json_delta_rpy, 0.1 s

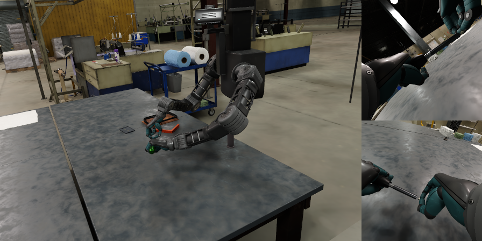R 539 48 104, -5 35 -93, 98 -15 -11, 0, tips 18 39 106, 19 51 108, 7 45 63, -10 43 56. L 602 188 84, 70 -8 -71, -68 26 -69, 0, tips 35 -64 103, 20 -37 68, 6 -37 68, -9 -33 62. Base. Camera 629 1509 772, -16 -92 -36, -98 20 -8

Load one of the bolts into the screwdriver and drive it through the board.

{"right": {"position": {"x": 0.1, "y": 1.0, "z": 0.3}, "grip": 0.01}}
